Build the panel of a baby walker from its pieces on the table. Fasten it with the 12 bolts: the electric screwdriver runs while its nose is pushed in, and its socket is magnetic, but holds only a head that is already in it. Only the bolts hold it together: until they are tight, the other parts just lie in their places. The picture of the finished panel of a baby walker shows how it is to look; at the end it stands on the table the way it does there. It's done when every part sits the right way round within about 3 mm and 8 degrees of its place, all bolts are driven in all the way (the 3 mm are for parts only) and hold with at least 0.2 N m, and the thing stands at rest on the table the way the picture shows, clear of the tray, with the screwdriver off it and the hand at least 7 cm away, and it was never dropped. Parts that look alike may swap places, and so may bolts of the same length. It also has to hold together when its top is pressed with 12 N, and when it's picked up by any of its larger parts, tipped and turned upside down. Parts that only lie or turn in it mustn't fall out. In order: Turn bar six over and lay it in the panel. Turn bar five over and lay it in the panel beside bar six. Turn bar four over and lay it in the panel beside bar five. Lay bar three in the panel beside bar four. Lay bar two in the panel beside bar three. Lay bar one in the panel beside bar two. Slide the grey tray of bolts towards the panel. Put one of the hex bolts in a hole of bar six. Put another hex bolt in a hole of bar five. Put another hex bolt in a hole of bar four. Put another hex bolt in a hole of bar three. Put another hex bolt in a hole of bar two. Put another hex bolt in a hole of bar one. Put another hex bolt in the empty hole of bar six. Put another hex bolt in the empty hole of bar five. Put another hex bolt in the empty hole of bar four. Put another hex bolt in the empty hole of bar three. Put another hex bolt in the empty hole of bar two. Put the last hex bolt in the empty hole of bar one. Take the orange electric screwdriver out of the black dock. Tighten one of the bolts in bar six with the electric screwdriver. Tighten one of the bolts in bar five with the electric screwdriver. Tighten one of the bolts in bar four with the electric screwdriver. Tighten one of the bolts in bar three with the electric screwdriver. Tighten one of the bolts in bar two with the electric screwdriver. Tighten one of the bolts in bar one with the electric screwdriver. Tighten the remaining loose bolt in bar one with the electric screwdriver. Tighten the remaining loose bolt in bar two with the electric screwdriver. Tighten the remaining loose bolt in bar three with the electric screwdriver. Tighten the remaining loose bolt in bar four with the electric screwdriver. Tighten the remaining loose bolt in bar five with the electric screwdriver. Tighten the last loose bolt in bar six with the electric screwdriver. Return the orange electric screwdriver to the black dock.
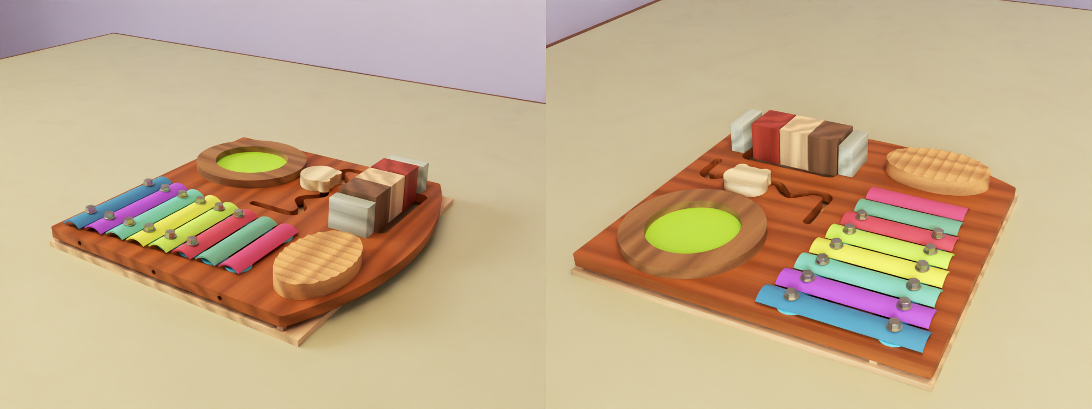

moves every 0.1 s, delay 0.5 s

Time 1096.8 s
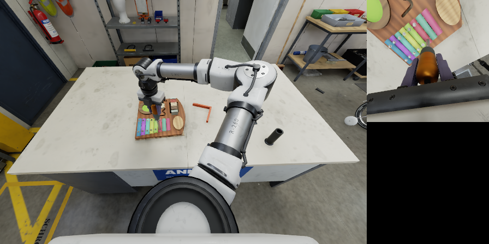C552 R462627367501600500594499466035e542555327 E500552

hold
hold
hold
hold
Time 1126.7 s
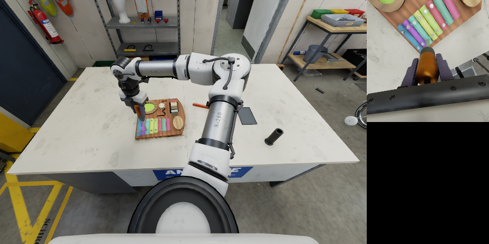C552 R444625364500600500594500466034e528553333 E500552

R500500501500500500500
hold
hold
R500502500
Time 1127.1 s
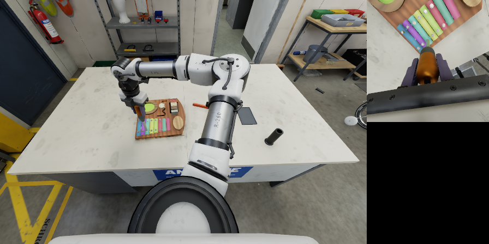C552 R444626364500600500594500466034e528554334 E500552

hold
hold
hold
hold
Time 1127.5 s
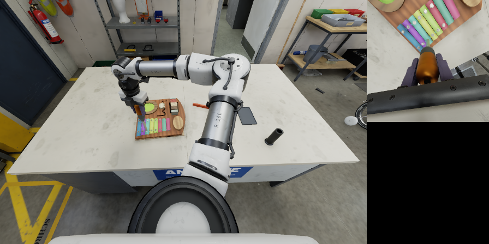C552 R444625364500600499594500466034e528554333 E500552

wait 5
R500503500501500499500
R500504500
R500505500
R499504499
hold
R498503499
hold
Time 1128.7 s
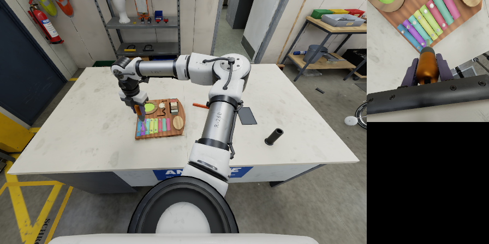C552 R444625364500600499594500466034e528554333 E500552

R498503499
hold
hold
hold
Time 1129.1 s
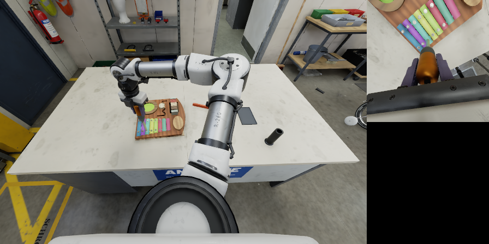C552 R443625364500600500594500466034e528553334 E500552

hold
hold
hold
hold
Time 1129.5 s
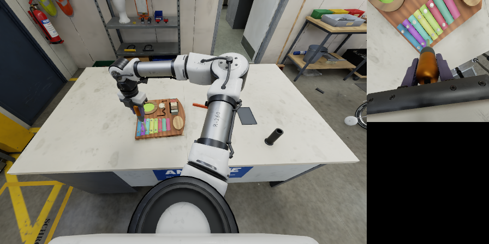C552 R443625363501600500594499466034e527553334 E500552

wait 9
R499501500
R499500500
R499499500
R500499501
R501500502
R502500502
R502500502
R502500502
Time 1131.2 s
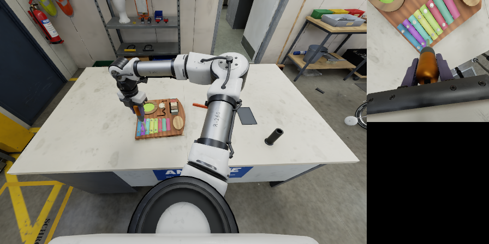C552 R443625363501600500594499466034e527553334 E500552

hold
hold
hold
hold
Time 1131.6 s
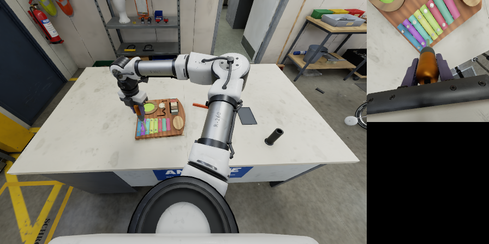C552 R444625364500600499594500466034e528553333 E500552

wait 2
R500500500
hold
R501501500
R501502501
R501503501
R501504501
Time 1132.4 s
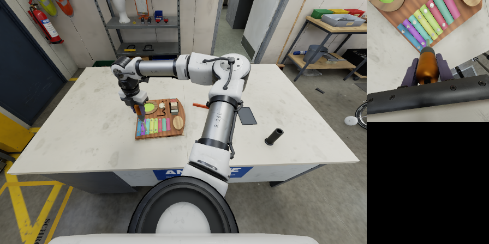C552 R444625364500600499594500466034e528553333 E500552

R501505500
hold
R501505501
R501505501
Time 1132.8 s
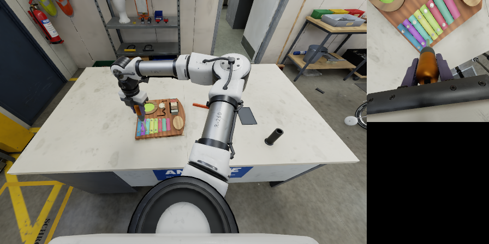C552 R444625364500600499594500466034e528554333 E500552

hold
R500504500
hold
R500505501
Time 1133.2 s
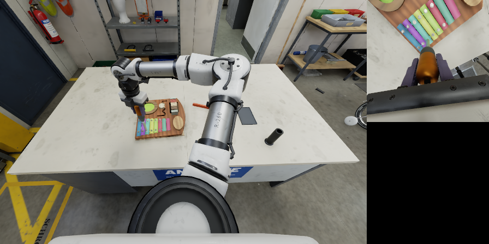C552 R444625364500600499594500466034e528554334 E500552

hold
R500500501500500500500
hold
hold
R500502500501500499500
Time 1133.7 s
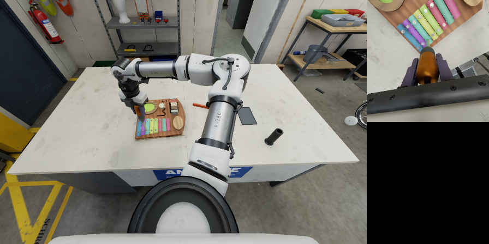C552 R444626364500600499594500466034e528554334 E500552

R500502500
hold
hold
hold
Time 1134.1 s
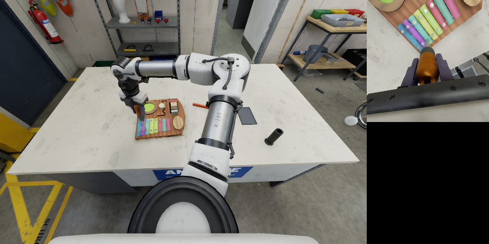C552 R444625364500600499594500466034e528554333 E500552

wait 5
R501502501
R501500501
R501499501
hold
hold
hold
hold
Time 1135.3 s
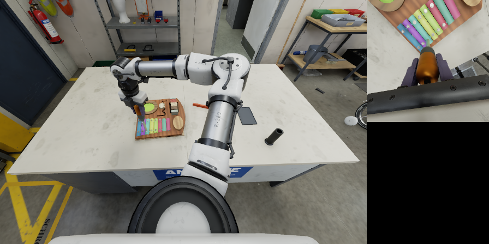C552 R444625364500600499594500466034e528553333 E500552

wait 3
R501501500
R501502500
hold
R500503501
R500504501
R500505501
R500505501
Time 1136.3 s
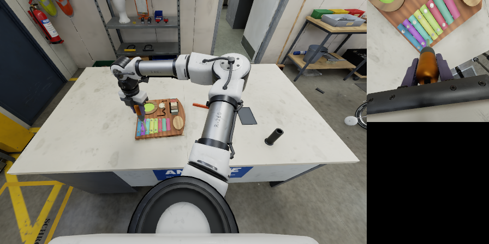C552 R444625364500600499594500466034e528553333 E500552

R501505501
R501505501
R500505501
R500505501
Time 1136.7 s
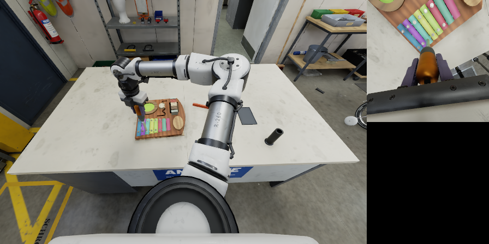C552 R444625364500600499594500466034e528554334 E500552

hold
R500500501
hold
hold
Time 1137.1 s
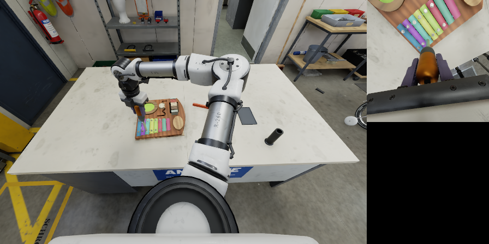C552 R443626364500600499594500466034e528554334 E500552

hold
hold
hold
hold
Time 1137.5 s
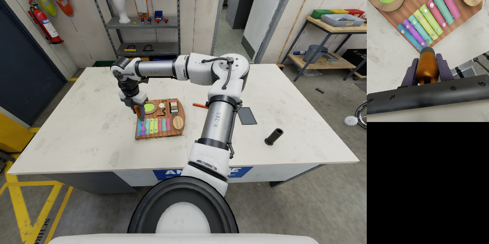C552 R443625364500600499594499466034e528553334 E500552

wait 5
R501502501
R501500500
R501499500
R501499501
hold
R501499501
hold
hold
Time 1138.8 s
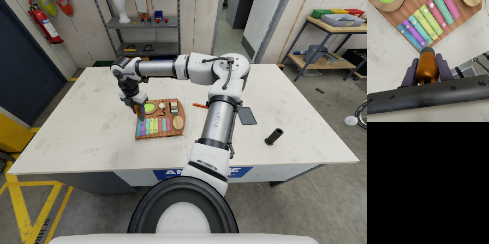C552 R444625364500600499594500466034e528553333 E500552

hold
R500500500
hold
hold
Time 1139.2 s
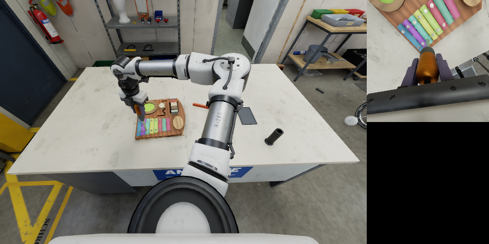C552 R444624364500600499594500466034e528553333 E500552

R500501499
hold
R500502500
R500503500
R500504500
R500505500
R500505500
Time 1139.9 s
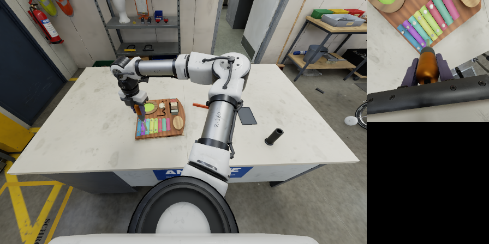C552 R444624364500600500594500466034e528553333 E500552

R500505500
hold
hold
R500504501
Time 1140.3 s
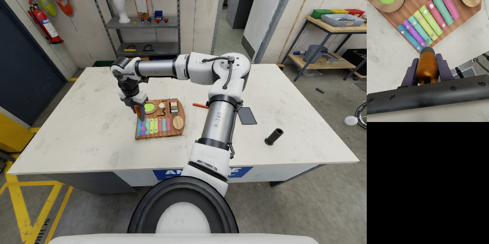C552 R444625364500600500594500466034e528553333 E500552

hold
hold
R500505500
hold
hold
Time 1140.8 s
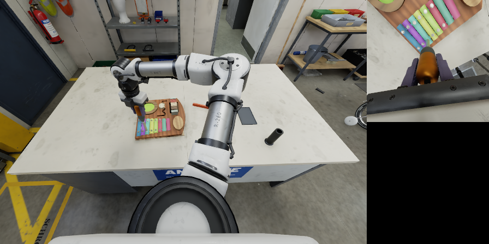C552 R444625364500600500594500466034e528554334 E500552

R500499501
hold
hold
R501503500
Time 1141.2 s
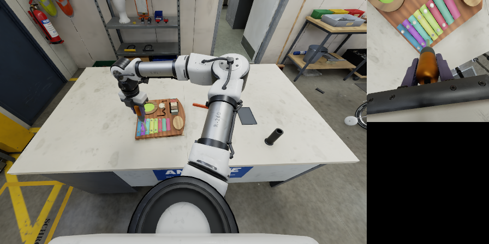C552 R443626364500600499594500466034e528554334 E500552

hold
hold
hold
hold
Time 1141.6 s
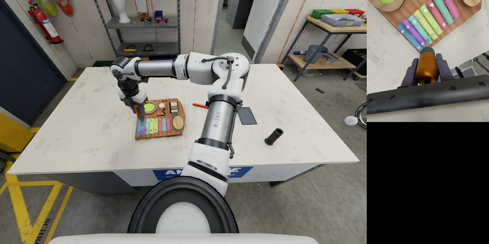C552 R443625364500600499594499466034e528553334 E500552

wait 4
R501502501
R501501501
R500500501
R500500501
hold
hold
hold
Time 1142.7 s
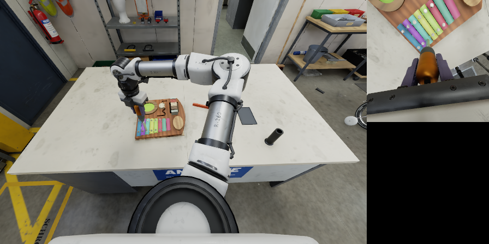C552 R444625364500600499594500466034e528553333 E500552

hold
hold
hold
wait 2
R500503501
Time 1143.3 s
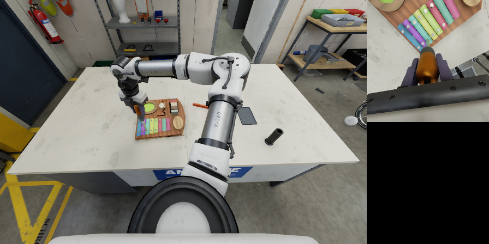C552 R444625364500600499594500466034e528553333 E500552

R501504501
R501505501
R501505501
R500505501
R500505501
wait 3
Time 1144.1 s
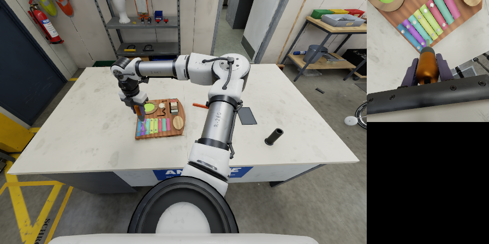C552 R444626364500600499594500466034e528554334 E500552

R500505500
hold
R500500501500500500500
R500500501500500500500
hold
R500502500
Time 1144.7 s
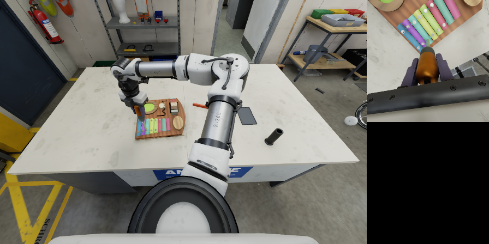C552 R443626364500600499594500466034e528554334 E500552

hold
hold
hold
hold
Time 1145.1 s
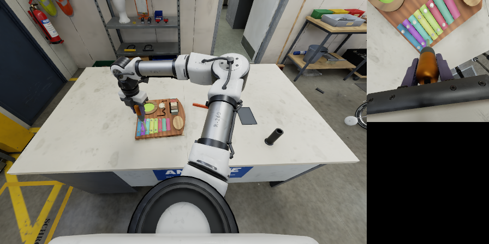C552 R443625364500600499594500466034e528553334 E500552

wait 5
R500501500501500499500
R501500501
R501500501
R501500501
hold
hold
hold
hold
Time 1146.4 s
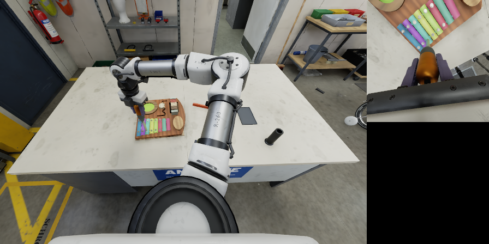C552 R444625364500600499594499466034e528553333 E500552

hold
hold
hold
R500501501
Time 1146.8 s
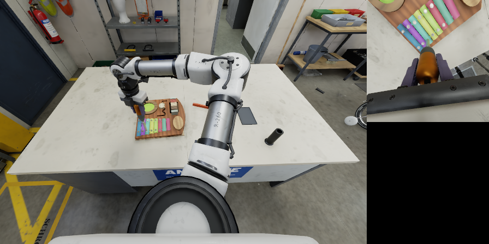C552 R444625364500600499594499466034e528553333 E500552

R500502501
hold
R501503501
R501504501
R501505500
hold
R501504500
R501504500
